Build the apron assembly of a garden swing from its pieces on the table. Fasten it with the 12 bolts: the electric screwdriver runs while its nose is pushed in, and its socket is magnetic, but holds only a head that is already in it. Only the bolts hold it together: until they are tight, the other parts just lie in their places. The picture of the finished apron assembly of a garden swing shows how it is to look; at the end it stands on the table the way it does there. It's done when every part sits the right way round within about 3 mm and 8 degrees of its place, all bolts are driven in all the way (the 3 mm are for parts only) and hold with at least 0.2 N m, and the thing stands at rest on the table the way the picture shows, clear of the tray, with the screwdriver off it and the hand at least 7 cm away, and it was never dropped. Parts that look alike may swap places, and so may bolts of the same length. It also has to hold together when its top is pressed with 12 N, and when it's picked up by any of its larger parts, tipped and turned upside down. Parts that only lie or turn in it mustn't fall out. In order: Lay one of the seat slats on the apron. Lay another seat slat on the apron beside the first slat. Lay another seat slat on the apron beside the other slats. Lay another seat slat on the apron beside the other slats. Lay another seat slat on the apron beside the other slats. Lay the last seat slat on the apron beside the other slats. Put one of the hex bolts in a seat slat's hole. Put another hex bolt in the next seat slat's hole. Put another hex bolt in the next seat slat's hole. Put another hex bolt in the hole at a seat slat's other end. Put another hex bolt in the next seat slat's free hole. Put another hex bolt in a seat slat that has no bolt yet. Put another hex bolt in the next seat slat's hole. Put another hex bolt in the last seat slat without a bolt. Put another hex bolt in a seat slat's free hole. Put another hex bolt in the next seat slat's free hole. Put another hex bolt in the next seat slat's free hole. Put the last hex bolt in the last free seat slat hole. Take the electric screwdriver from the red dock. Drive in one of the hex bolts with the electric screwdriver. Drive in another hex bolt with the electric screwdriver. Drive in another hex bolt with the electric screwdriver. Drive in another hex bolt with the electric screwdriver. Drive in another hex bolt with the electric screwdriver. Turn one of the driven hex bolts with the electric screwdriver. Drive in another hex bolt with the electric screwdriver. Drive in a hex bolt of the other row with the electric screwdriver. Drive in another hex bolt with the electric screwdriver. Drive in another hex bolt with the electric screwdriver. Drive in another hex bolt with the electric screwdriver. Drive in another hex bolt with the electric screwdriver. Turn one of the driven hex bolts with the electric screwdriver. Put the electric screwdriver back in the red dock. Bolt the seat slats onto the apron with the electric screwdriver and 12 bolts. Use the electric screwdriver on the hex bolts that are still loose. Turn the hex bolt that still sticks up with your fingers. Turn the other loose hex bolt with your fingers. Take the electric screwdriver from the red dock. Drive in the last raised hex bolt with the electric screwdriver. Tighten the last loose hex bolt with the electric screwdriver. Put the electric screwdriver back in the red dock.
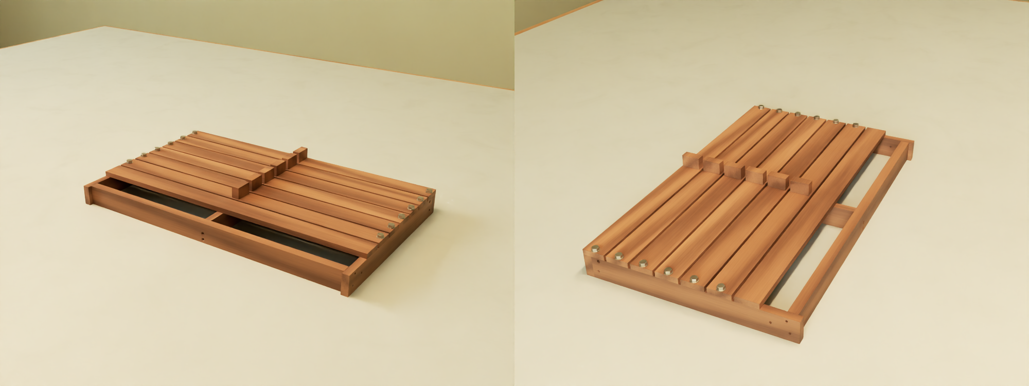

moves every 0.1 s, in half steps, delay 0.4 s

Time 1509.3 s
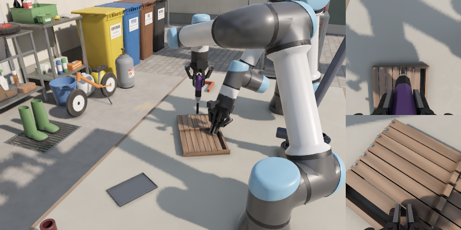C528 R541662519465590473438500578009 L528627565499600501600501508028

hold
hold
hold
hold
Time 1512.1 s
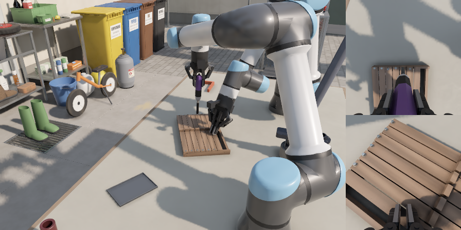C528 R541662519465590473438500578009 L528627565499600502600501508028

hold
hold
hold
hold
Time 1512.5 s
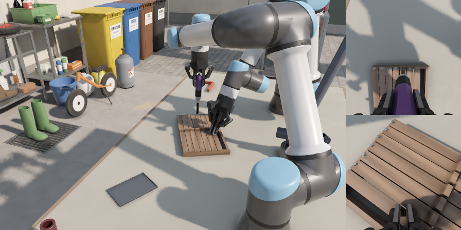C528 R541662519465590473438500578009 L528627565499600502600501508028

hold
hold
hold
hold
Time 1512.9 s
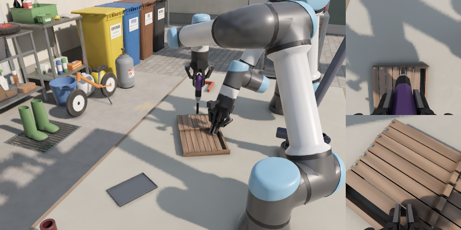C528 R541662519465590473438500578009 L528627565499600502600501508028

hold
hold
hold
hold
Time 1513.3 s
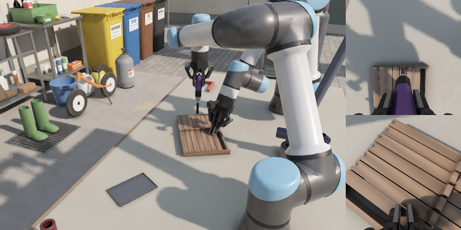C528 R541662519465590473438500578009 L528627565499600502600501508028

hold
hold
hold
hold
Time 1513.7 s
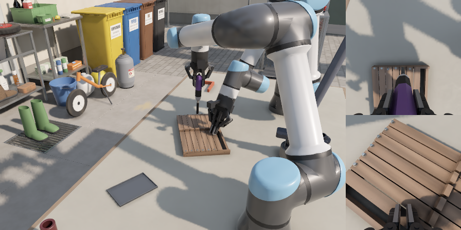C528 R541662519465590473438500578009 L528627565499600502600501508028

hold
hold
hold
hold
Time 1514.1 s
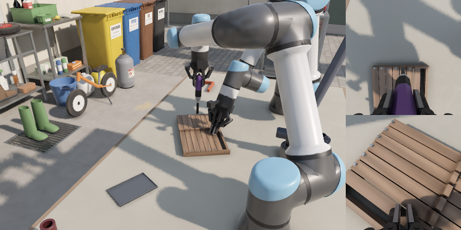C528 R541662519465590473438500578009 L528627565499600502600501508028

hold
hold
hold
hold
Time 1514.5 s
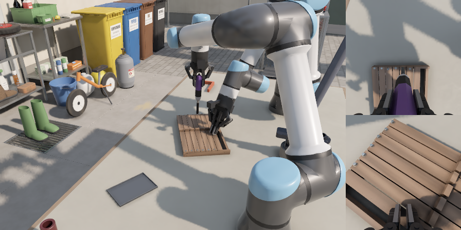C528 R541662519465590473438500578009 L528627565499600502600501508028

hold
hold
hold
hold
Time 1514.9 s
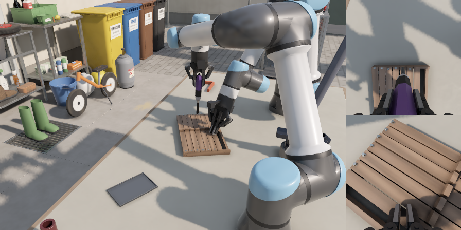C528 R541662519465590473438500578009 L528627565499600502600501508028

hold
hold
hold
hold
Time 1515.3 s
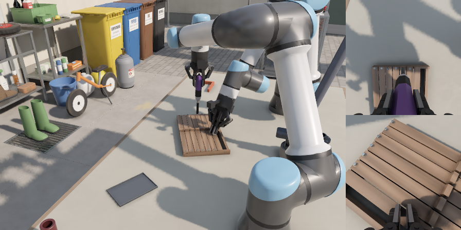C528 R541662519465590473438500578009 L528627565499600502600501508028

hold
hold
hold
hold
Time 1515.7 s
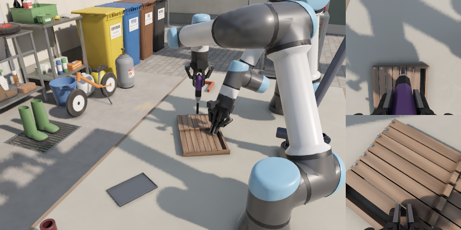C528 R541662519465590473438500578009 L528627565499600502600501508028

hold
hold
hold
hold
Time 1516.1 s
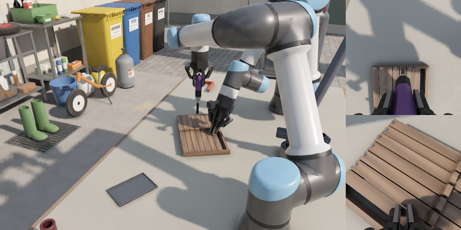C528 R541662519465590473438500578009 L528627565499600502600501508028

L500506500
L500510500
L500512500
L500510500
